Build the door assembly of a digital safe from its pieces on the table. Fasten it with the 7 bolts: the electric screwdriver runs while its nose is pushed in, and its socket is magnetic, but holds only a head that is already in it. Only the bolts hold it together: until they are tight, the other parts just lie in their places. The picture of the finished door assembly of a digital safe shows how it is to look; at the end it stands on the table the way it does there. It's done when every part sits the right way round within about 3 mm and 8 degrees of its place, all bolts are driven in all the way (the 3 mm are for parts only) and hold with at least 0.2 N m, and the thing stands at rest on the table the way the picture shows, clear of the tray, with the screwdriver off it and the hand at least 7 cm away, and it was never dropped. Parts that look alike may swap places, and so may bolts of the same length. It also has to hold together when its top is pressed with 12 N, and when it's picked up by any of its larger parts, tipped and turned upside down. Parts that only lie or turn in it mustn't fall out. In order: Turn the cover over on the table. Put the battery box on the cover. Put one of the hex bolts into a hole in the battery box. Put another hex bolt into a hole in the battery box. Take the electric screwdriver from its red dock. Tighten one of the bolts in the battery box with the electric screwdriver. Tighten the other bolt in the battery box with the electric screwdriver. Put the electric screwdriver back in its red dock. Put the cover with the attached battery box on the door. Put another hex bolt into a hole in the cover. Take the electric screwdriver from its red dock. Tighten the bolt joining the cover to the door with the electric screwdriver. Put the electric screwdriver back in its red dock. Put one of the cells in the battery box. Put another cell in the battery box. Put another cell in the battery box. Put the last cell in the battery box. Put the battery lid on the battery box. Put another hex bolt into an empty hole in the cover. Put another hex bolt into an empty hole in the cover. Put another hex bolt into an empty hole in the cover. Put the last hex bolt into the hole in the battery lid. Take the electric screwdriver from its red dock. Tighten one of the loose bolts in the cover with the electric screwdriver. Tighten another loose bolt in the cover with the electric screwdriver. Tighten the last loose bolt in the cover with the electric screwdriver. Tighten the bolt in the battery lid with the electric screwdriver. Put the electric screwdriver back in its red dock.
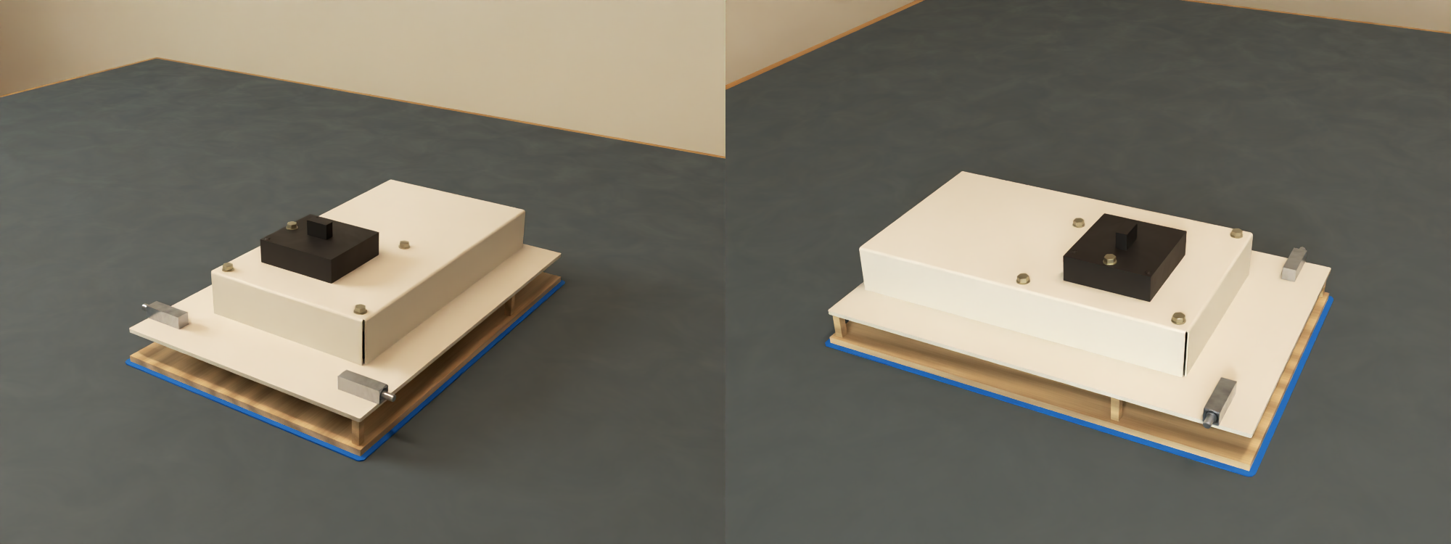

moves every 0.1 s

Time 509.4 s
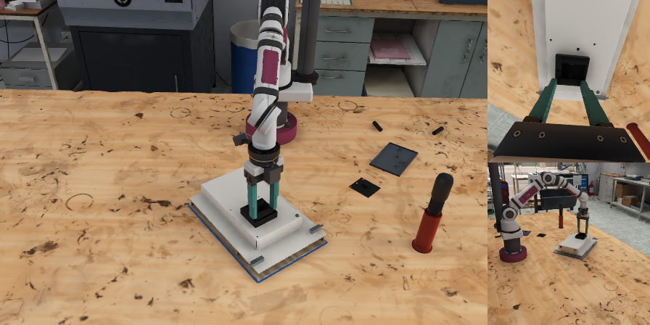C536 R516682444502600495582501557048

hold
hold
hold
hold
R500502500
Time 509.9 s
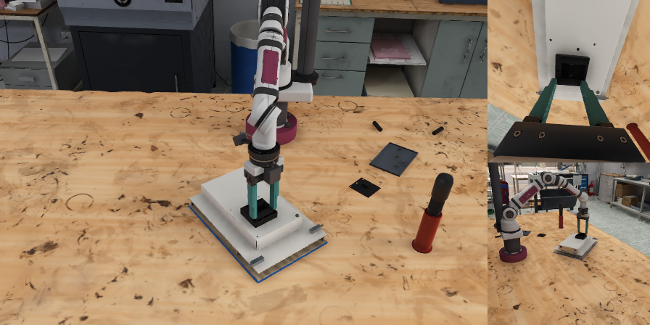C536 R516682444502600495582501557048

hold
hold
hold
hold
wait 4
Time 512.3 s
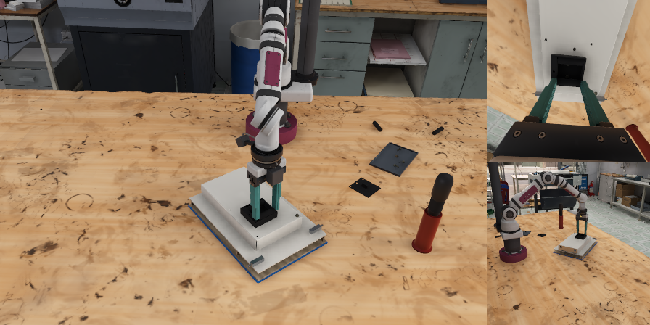C536 R518684445502600495583501556048

R500501499
hold
hold
hold
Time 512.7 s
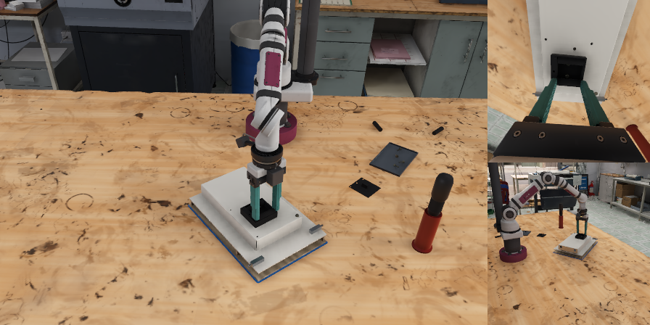C536 R518684445502600495583501556048

hold
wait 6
R501500499
hold
hold
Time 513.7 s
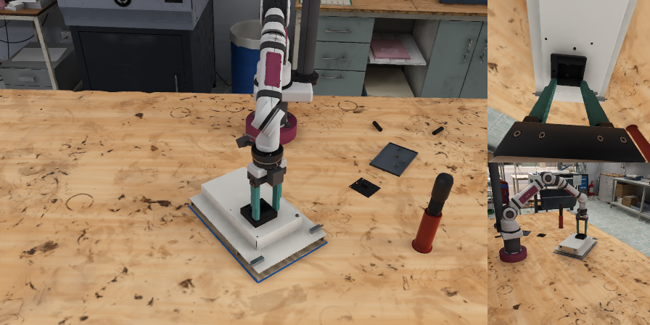C536 R518684445501600496582501557048

R501500499500500499500
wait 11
R501499499
hold
hold
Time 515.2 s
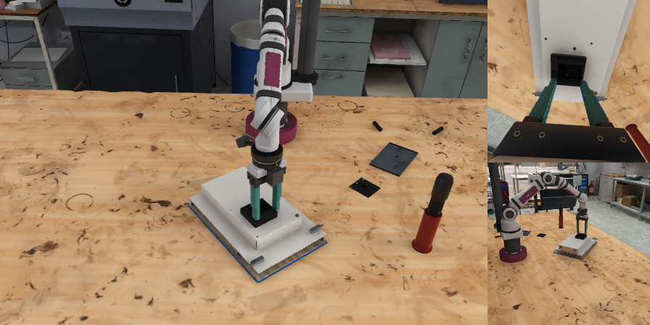C536 R518684444502600496582501557048

R501501499
hold
hold
hold
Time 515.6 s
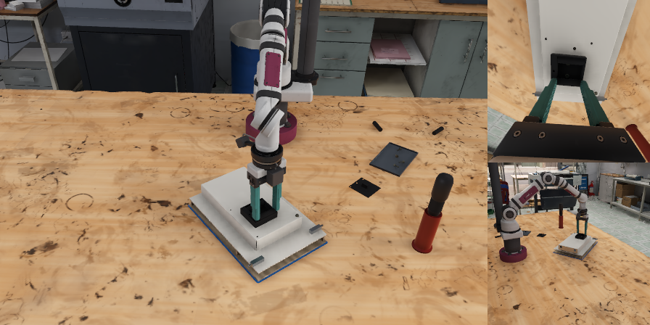C536 R518684444502600496582501557048

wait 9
R502500499
hold
hold
hold
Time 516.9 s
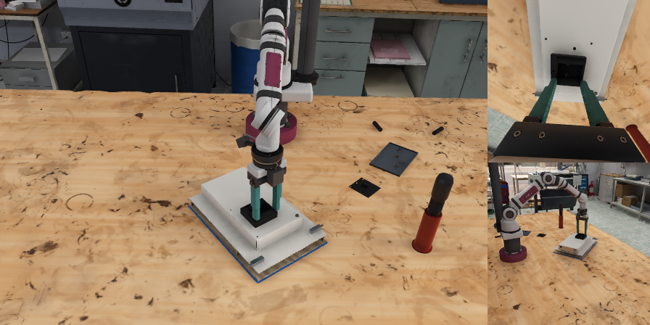C536 R518684445502600496582501557048

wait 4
R502499499
hold
R502500499
hold
R501501499
hold
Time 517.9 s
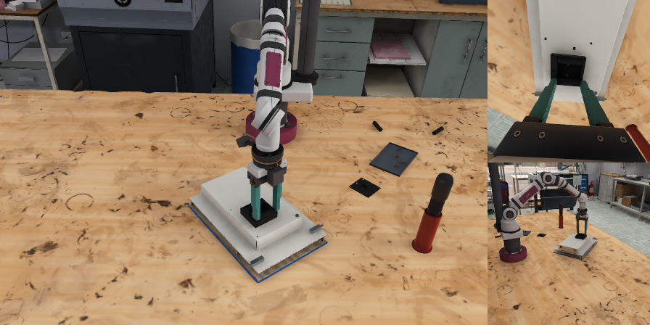C536 R518684445502600496582501557048

hold
hold
hold
hold
R501501498
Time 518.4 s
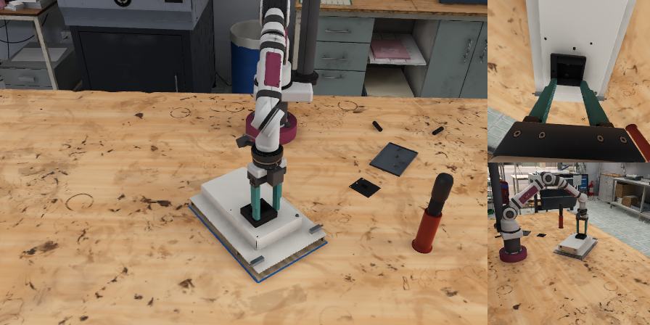C536 R518684445502600496582501557048

hold
hold
hold
hold
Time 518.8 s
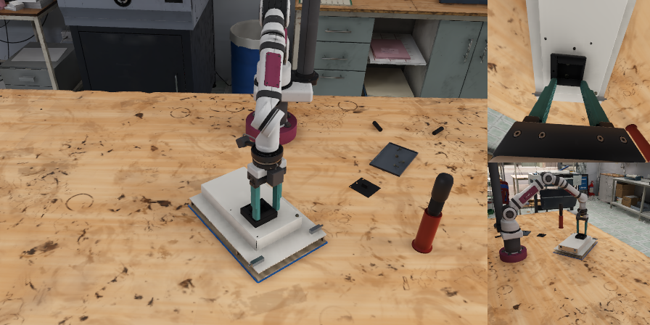C536 R518684445502600496582500557048

hold
hold
R500501499
hold
R500500499
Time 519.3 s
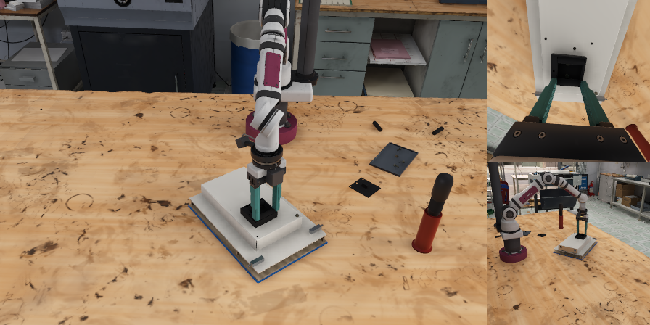C536 R518684444502600496582501557048

hold
hold
hold
R500500499500500500515
R500500499500500500506
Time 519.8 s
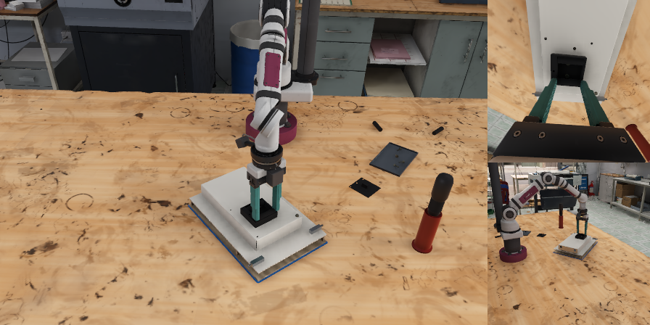C536 R518684444502600496582500557048

hold
hold
hold
hold
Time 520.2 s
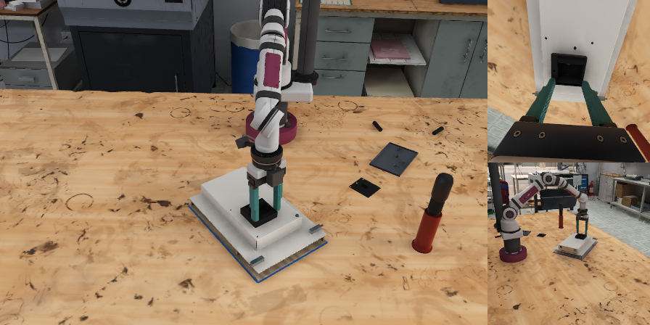C536 R518684444502600496582500557054

hold
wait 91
R499499501500500500462
R496495504501500501500
R494494507502500502500
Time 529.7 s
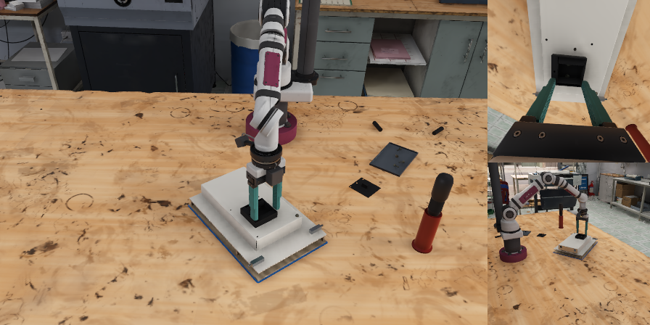C536 R517684445502600496582500557053

R492497510503500502500
R492500509
R496500505
R499500502
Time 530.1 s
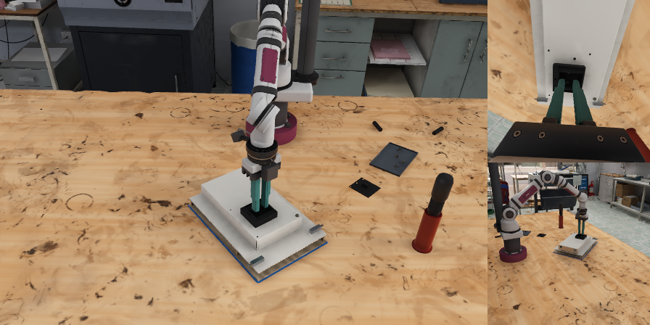C536 R514682448500600499582501557016

hold
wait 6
R500501500
R500502500
R500502499501499500500
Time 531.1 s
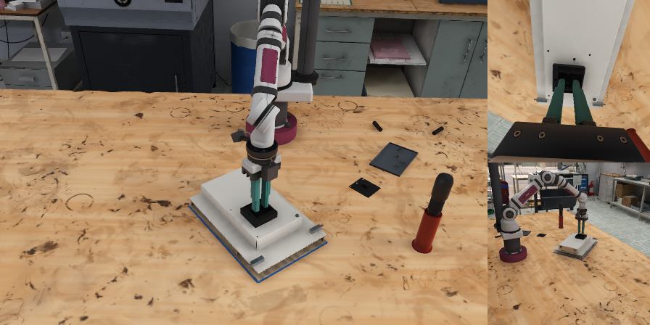C536 R514683448500600499582500557016

R500502499
R500502500
R500502500
R500502500
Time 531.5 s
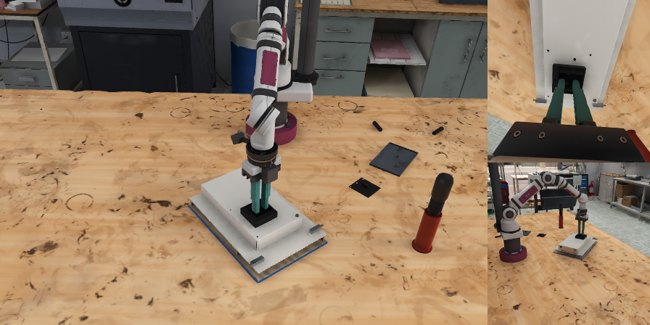C536 R514684448500600500582500557016

R500503500
R500503500
R500502500
R500502500
